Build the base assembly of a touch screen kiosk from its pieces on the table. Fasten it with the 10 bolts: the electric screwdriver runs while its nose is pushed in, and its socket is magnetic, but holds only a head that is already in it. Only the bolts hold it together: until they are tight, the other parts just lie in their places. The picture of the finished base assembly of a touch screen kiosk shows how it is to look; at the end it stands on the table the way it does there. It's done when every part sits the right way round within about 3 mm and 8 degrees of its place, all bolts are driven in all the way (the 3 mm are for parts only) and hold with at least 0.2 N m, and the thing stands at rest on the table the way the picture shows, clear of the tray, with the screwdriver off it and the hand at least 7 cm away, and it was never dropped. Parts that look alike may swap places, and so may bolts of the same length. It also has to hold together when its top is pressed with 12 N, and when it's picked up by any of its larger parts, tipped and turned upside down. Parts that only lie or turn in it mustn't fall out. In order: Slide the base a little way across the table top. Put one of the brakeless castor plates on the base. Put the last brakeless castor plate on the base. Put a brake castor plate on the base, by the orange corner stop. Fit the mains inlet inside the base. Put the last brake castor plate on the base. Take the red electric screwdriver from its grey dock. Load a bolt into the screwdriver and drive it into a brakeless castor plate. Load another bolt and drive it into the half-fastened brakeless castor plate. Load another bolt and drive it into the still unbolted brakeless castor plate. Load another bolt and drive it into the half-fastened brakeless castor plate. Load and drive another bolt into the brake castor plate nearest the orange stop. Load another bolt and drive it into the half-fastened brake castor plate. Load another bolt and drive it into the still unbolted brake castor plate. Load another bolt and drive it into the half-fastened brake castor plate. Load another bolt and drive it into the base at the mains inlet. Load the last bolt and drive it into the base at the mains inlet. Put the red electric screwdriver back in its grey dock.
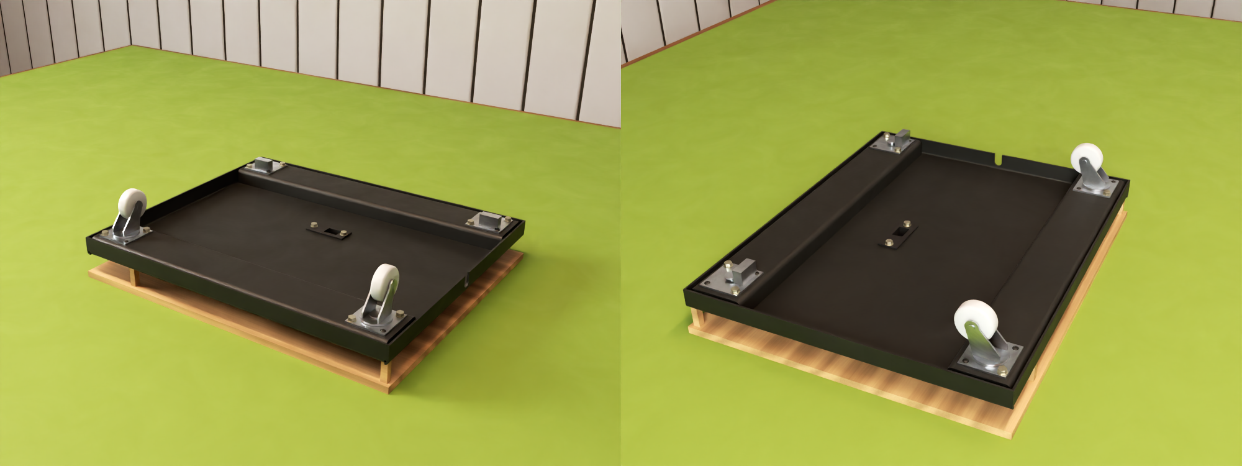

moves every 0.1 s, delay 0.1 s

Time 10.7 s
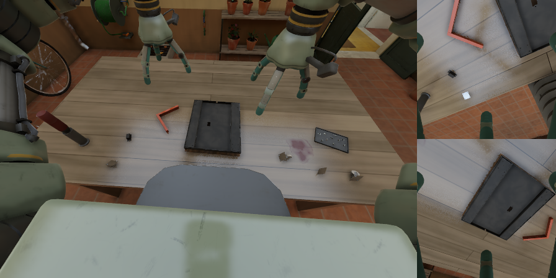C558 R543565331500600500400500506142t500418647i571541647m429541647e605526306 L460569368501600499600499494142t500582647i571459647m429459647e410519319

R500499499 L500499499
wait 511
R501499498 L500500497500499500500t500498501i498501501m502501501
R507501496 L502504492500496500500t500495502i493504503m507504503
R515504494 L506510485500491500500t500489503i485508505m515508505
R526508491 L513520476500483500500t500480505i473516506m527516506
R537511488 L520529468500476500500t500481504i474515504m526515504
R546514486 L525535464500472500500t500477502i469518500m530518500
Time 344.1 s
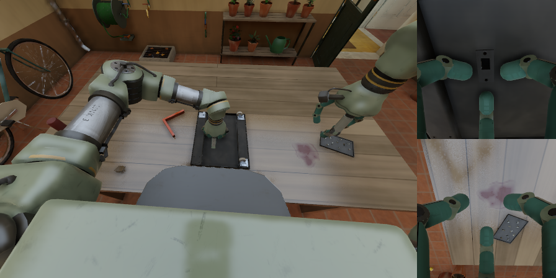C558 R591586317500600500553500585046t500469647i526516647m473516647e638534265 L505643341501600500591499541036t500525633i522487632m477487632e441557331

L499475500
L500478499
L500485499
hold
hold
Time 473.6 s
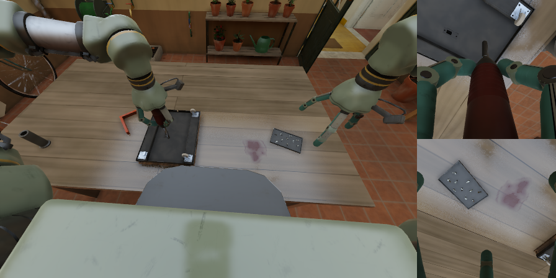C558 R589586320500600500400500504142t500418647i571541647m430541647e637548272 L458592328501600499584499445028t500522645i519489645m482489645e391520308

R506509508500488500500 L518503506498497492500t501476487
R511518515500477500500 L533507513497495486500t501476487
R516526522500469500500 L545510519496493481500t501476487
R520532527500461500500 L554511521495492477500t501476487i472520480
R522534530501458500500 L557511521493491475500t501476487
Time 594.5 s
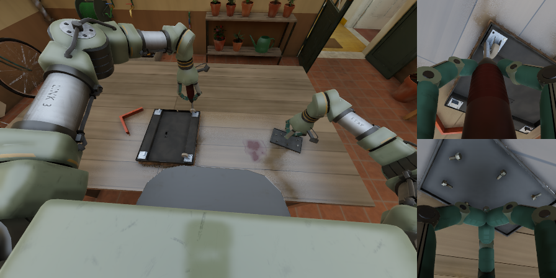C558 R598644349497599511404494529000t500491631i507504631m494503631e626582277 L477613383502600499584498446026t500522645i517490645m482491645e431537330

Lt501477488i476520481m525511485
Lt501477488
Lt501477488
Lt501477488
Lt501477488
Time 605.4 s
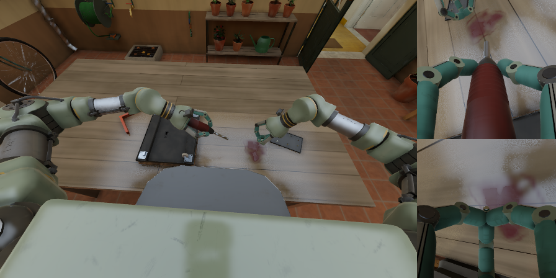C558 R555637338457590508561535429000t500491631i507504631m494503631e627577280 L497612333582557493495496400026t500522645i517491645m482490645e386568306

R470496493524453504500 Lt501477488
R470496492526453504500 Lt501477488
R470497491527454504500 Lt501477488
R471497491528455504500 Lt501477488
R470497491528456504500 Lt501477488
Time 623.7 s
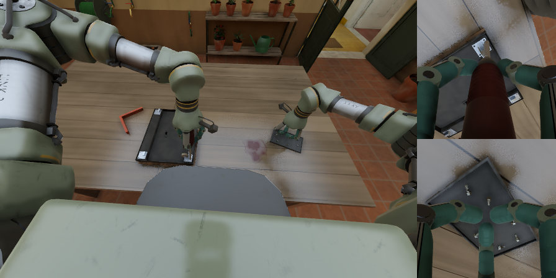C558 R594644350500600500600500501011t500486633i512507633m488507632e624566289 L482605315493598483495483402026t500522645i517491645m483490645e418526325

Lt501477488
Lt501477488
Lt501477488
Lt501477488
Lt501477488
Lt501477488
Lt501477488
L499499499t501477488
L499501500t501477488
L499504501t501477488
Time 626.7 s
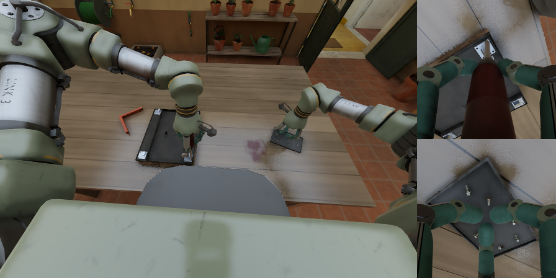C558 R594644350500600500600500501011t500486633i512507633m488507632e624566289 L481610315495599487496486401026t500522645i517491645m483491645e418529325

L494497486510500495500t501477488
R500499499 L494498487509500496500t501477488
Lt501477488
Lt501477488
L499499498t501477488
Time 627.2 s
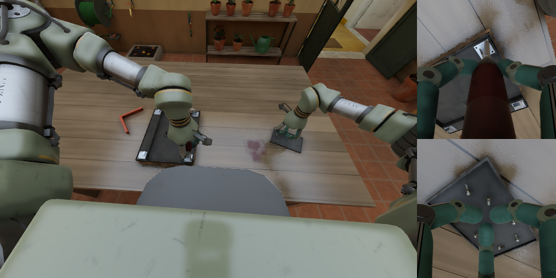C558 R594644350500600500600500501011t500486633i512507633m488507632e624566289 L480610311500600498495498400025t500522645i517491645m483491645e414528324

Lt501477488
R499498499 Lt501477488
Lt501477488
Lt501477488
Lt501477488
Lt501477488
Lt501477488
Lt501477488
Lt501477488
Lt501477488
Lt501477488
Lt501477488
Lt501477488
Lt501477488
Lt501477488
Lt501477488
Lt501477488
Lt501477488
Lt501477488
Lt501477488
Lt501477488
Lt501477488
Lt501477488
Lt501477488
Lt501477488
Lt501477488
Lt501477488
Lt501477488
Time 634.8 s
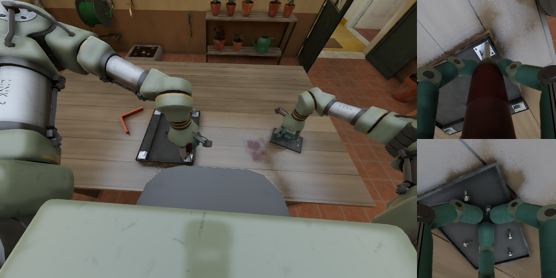C558 R595650351500600500598500520011t500486633i512507633m488507632e623568290 L480611311499600499495499400025t500522645i517491645m482491644e415529324

R496501498 L499506499t501477488i476518482
R496502499t500499500 Lt501477488
Ri501501500 L498506499t501477488
Lt501477488
Rt500500501i500499501m501500501 L498506499t501477488
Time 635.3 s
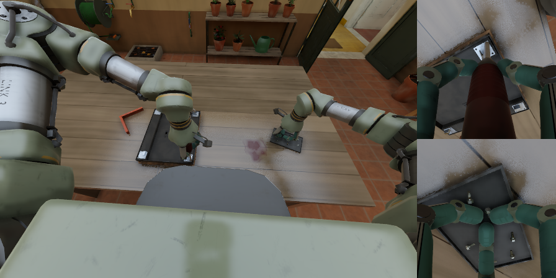C558 R594650351500600500598500520010t500487632i511507632m489507632e622568291 L480612312500600499495499400025t500522645i517491645m483491644e415530325

Rt500501500i499499500m501499500 Lt501477488
R499501498t500502499i496497498m504498498 Lt501477488
Rt500505498i494496496m506496496 Lt501477488
Rt500504498i494496496 Lt501477488
Rm504497497 Lt501477488m525513484
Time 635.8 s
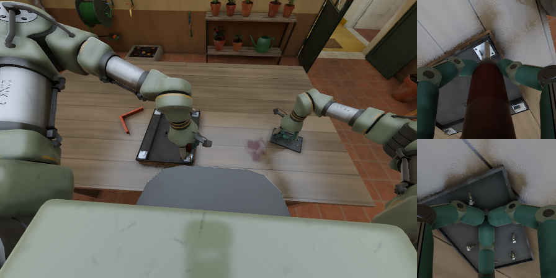C558 R594650351500600500598500520004t500489631i508505630m492505630e622569291 L480612312500600499495499400025t500522645i517491645m483491644e415530325

Rt500501501i498499500m502500500 Lt501477488
Rt500500501 Lt501477488
L499506499t501477488
R500499499t500501500 Lt501477488
R500498499 Lt501477488
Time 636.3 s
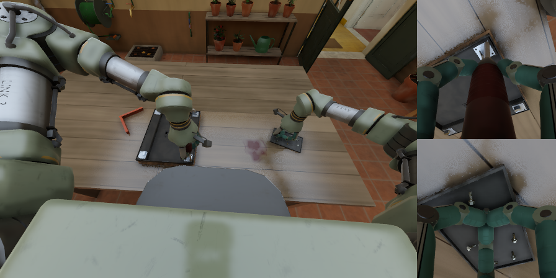C558 R594650350500600500598500520001t500491630i507504630m493503630e623569290 L480612311500600499495499400025t500522645i517491645m483491644e414530325

R500495500i497499499 Lt501477488
R500492500m502499499 L498506499t501477488
R499488500m503499499 Lt501477488
R499484500t500502500 Lt501477488
R499484499 L499505499t501477488
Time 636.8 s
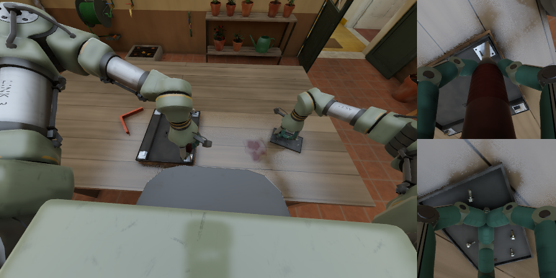C558 R594649350500600500598500520000t500491631i506504631m493504630e623568290 L479612311500600499495499400025t500522645i517491645m483491644e414530325

R500486499 Lt501477488
R500490499t500502499i497498498 L499505499t501477488
Lt501477488
Lt501477488
Lt501477488
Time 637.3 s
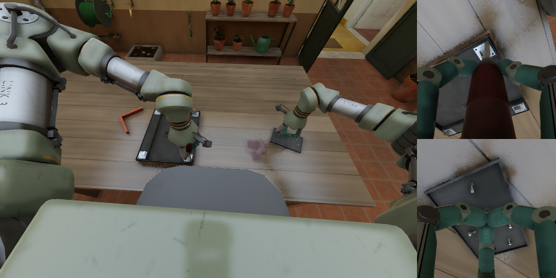C558 R594644350500600500598500520000t500492631i506504631m493504631e624565290 L480612312500600499496499400025t500522645i517490645m482491644e415530325

L498505499
hold
hold
hold
hold
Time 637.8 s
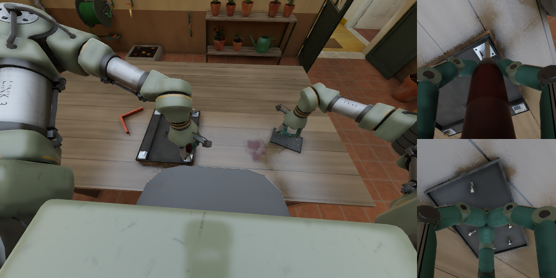C558 R594644350500600500598500520000t500492631i506504631m493504631e624565290 L479612312500600499495499400025t500522645i517490645m482491644e414530325

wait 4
L499504499
L498502499
L498500499i477519482m525512484
L498496499
L498493499
R499498499 L499490498
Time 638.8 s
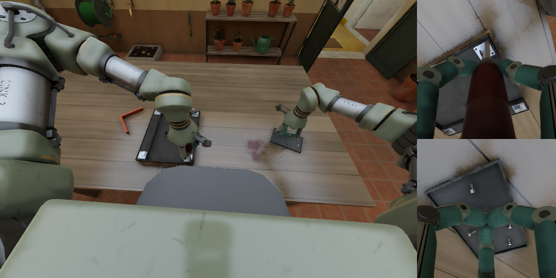C558 R594644350500600500598500520000t500492631i506504631m493504631e624565290 L479612311500600498495498400025t500522645i517491645m483491644e414530324

L499486498
L499478499
L499475499
L499478499
L499484498
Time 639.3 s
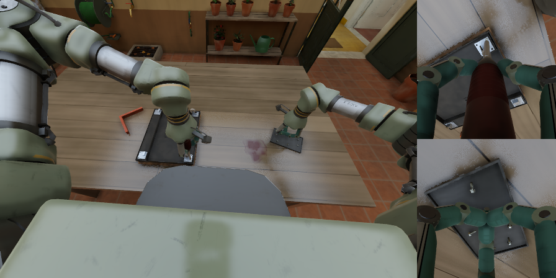C558 R594644350500600500598500520000t500492631i506504631m493504631e624565289 L479605311500600499495499400026t500522645i517491645m483490645e413525322

L499490499
L499495499
hold
Lm525513484
hold
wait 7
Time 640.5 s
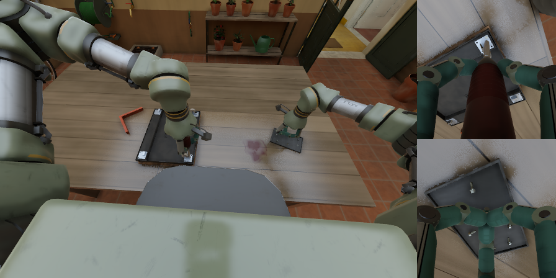C558 R594644350500600500598500520000t500492631i506504631m493504631e624565289 L479603311500600498495498400026t500522645i517491645m483490645e413523322

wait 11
Li476518482
hold
hold
hold
hold
hold
L499501498
L500507498
L500513497
L500517498
L499517499
L499514499
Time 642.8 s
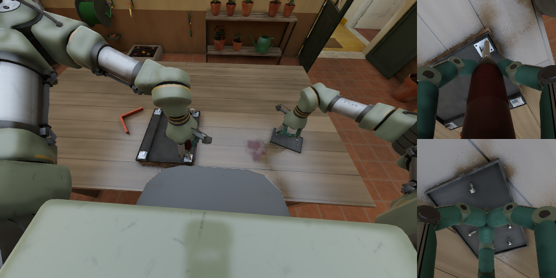C558 R594644350500600500598500520000t500492631i506504631m493504631e624565289 L479608311500600498495498400026t500522645i517491645m483490645e414527323

L499512500
L499514499
L499514499
L499511499
Lt500478489i474515482m526514482
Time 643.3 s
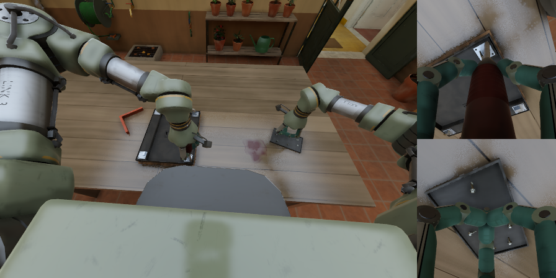C558 R594644350500600500598500520000t500492631i506504631m493504631e624565290 L480612311500600499496499400025t500522645i517490645m482491644e414530325

hold
L499505499
L499499499
L499493499
L499489498
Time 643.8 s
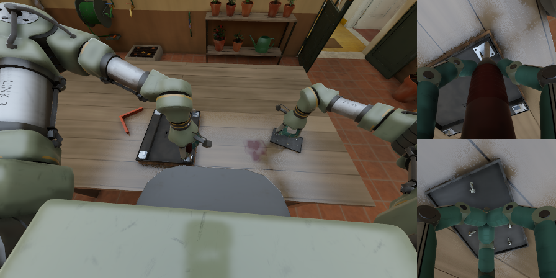C558 R594644350500600500598500520000t500492631i506504631m493504631e624565290 L480612311500600498495498400025t500522645i517490645m482491644e414530325

L499486498
L499481498
L499476498
L499477498
L499481499
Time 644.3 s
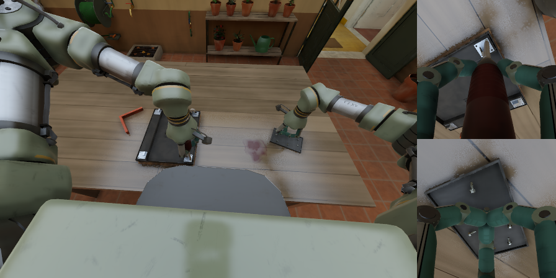C558 R594644350500600500598500520000t500492631i506504631m493504631e624565289 L479606311500600499495499400025t500522645i517490645m482491644e414526323

L499488499
hold
hold
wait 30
R498498499 L500498499500500499500
R494495498500498502500 L501498502500497496500
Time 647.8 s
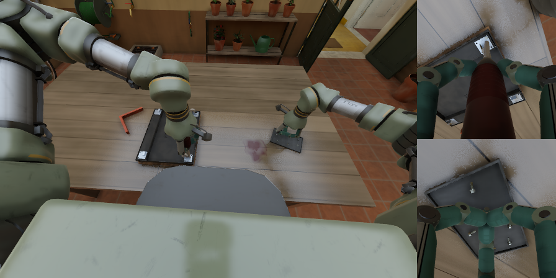C558 R594644350500600500598500520000t500492631i506504631m493504631e624565289 L479603311500600498495498400025t500522645i517490645m482491644e413523322

R487492496501495504500 L502499505499494492500
R475488493502491508500 L504501511497487485500
R465486491502488511500 L506502517496481478500
R456487488503484515500 L507503521493476473500
R452490487504483517500 L507504524491475470500
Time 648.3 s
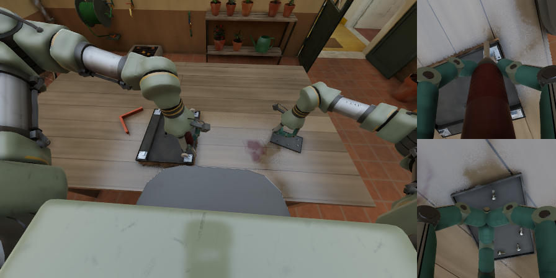C558 R585641348491600501595508530000t500492631i506504631m493504631e625565288 L482603315518598497510495401025t500522645i517490645m482491644e404529320

R448493485505482518500 L508505525488475469500
R445493484507482518500 L509505527487475469500e461549474
R444494484508482518500 L510505527484476470500
R444494484508482518500 L510505527483477470500
R446493484509482518500 L512506525482479471500
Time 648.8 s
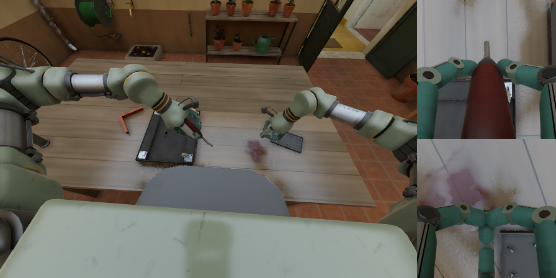C558 R563638343466594504580527554000t500492631i506504631m493504631e626568286 L487605326559580494536467413025t500522645i517490645m482491644e386549310

R447492483510483518500 L513507522483482474500
R447492482511483518500 L516509516486487480500
R447492481512484517500 L518510510490492486500
R448493482512485517500 L518510503
R451494484512486516500 L514508499m526515482
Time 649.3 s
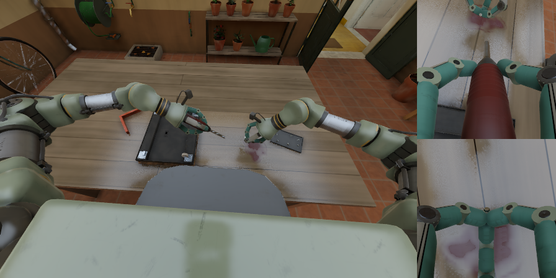C558 R541635336443582505556534576000t500492631i506504631m493504631e625576284 L494609334582557494538438431025t500522645i517489645m482491644e383566304

R460495488510489513500 L509504497
R471497492508492510500 L504501498
R483498496
hold
hold
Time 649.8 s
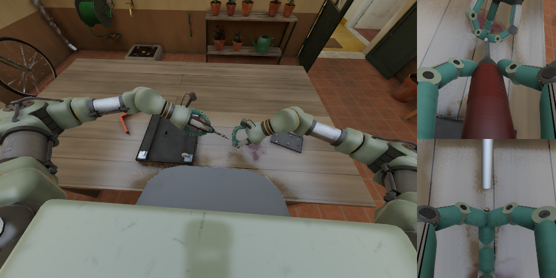C558 R526634332430571506540532586000t500492631i506504631m493504631e622583284 L497611334583556494537437432025t500522645i517489645m482491645e386569306

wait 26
Li475517482
hold
hold
Lm526514482
R498497498
R494494498501500501500
R491492498
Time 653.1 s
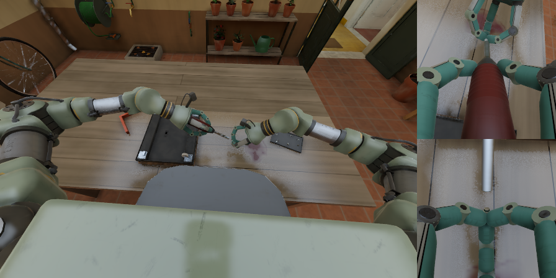C558 R526634332430571506540532586000t500492631i506504631m493504631e621583284 L497611334583556494537437432025t500522645i517490645m482491645e386569306

R491492499501500501500
R493493499
R495493499
R496494499
R497495499
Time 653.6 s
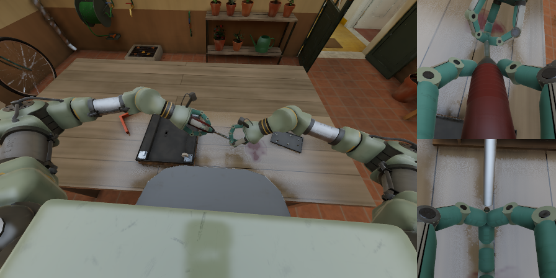C558 R523631332430571506539532586000t500492631i506504631m493504631e621583285 L497611334583556494537437432025t500522645i517490645m482491645e386569306

hold
R498497499
hold
R498499499
hold
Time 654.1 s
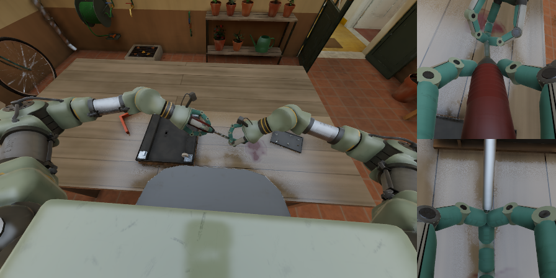C558 R522630332429571506539531586000t500492631i506504631m493504631e620583286 L497611334583556494537437432025t500522645i517490645m482491645e386569306

R498500499
R499500500
R499500500500500498500
R500499499500500495500
R499497499500500492500 Lm526515482
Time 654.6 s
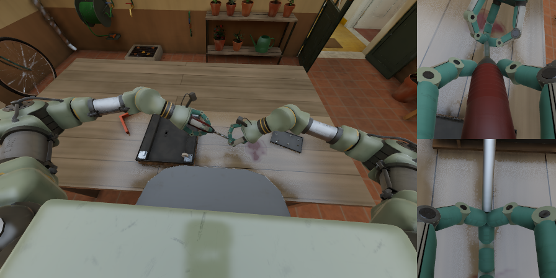C558 R522631332430571506540531586000t500492631i506504631m493504631e620583287 L497611334583556494537437432025t500522645i517490645m482491645e386569306

R499496499500500490500 Li475516481
R499496499499500491500
R500497499499500492500 L500498499496497500500
R500497499 L500498499490493500500
R500498499500500497500 L500498499492494500500
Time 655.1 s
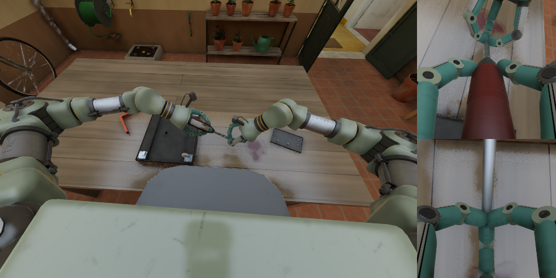C558 R522630332439579506543527586000t500492631i506504631m493504631e618579291 L497611334583556494538436433025t500522645i517489645m482491645e386569306

L500498499502501500500
L501498499512508499500
L501498499518512499500
L501498500512508499500
L501498499500500500500
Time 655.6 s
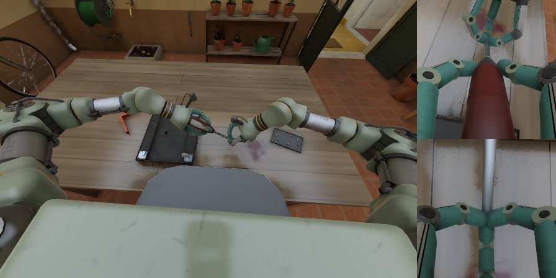C558 R522630332440580506544526586000t500492631i506504631m493504631e617578292 L497611334583556494534442426025t500522645i517489645m482491645e386569306

L500499499493495500500
L499499498493494500500
L497497499
L493493499
L490490499
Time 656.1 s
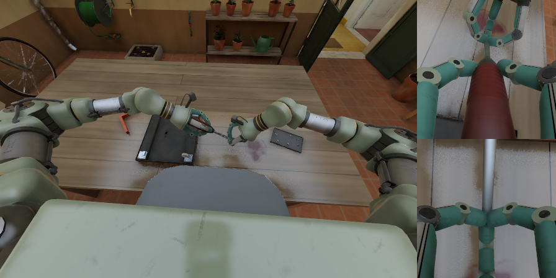C558 R522630332440580506544526586000t500492631i506504631m493504631e617578292 L497611334583555494537438431025t500522645i517490645m482491645e385569305

L487488499500500500500
R500498498m503498498 L490489499
R500499499t500503499i496497498m504498498 L494493499
Rt500503498i495497497m505497497 L501499499
Rt500504498i495496496m506497497
